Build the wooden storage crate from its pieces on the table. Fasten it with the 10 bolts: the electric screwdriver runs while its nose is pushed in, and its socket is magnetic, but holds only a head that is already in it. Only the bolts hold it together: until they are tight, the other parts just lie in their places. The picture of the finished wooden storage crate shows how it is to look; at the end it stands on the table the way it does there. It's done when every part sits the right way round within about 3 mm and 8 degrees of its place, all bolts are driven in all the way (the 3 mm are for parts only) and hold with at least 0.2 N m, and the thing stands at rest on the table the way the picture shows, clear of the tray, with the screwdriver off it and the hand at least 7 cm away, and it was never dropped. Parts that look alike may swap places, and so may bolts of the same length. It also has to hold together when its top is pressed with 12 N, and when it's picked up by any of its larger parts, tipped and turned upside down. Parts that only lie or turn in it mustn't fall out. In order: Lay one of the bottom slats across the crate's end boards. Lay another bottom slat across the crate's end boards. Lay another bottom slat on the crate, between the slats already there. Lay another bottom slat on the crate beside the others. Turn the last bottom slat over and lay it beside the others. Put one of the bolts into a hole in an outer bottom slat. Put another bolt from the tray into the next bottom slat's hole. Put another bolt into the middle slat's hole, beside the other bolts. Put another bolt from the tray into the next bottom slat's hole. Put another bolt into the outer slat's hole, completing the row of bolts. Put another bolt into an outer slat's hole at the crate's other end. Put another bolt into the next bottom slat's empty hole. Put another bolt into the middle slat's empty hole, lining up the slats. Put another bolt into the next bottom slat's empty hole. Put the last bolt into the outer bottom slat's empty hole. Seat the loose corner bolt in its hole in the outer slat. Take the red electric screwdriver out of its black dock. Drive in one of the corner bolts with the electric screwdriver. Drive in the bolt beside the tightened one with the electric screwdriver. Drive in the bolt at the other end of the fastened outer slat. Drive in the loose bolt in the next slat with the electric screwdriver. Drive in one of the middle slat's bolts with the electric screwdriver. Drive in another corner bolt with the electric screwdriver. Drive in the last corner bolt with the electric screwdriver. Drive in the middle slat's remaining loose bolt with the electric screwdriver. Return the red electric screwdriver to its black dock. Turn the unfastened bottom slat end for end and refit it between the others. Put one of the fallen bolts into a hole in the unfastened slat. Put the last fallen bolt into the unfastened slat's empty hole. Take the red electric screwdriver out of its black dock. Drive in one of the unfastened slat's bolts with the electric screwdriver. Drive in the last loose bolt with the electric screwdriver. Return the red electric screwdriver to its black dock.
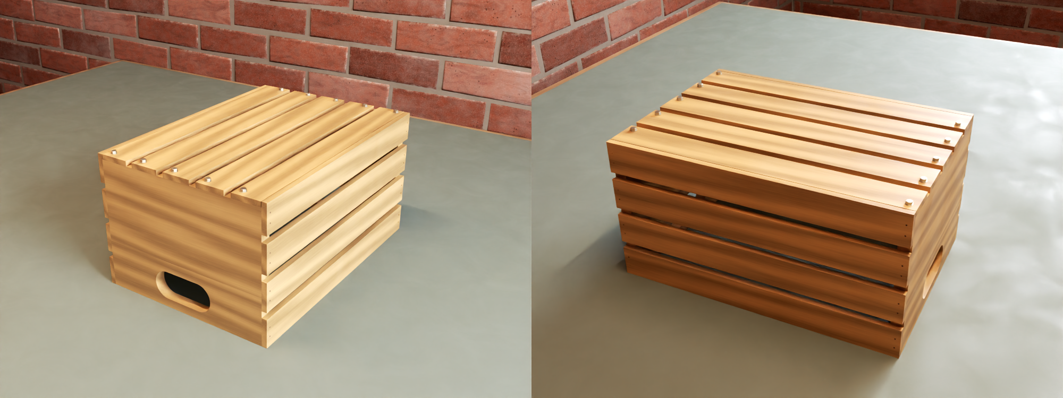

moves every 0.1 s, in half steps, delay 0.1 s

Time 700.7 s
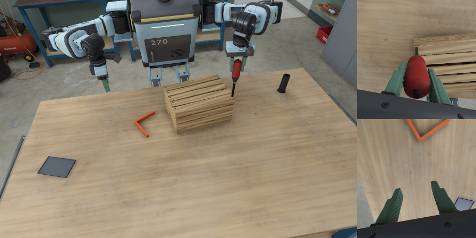C546 R410669468500600501530501405052e349630512 L560655469501600499400501502037e606617529

hold
hold
hold
hold
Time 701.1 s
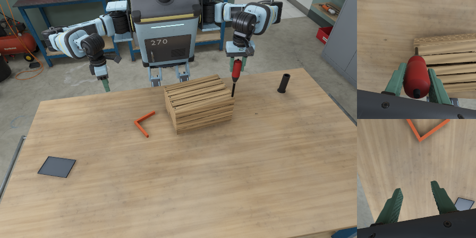C546 R410669468500600501530501405052e349630512 L560655469501600499400501502037e606617529

hold
hold
L500504500
L498486500
